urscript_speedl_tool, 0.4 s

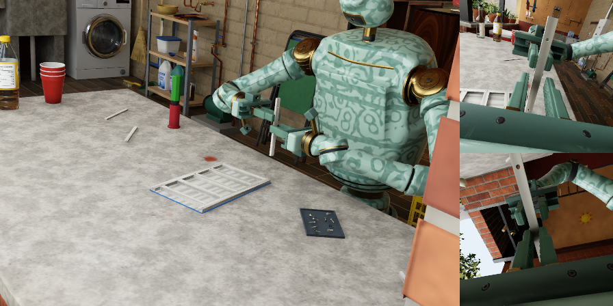R 161 438 1551, 62 1 -78, 78 0 62, 10. L 177 465 1529, -61 1 79, 79 0 61, 24. Base. Camera 1415, 3 34 94, 100 -9 0

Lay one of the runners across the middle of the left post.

speedl(in_tool([0.000, 0.000, 0.000, 0.00, 0.00, 0.00]), a=5) # right
rq_move(255) # right
speedl(in_tool([0.002, 0.001, 0.014, 0.00, -0.01, -0.02]), a=5) # left
rq_move(200) # left
set_base([0.000, 0.000, 0.000])
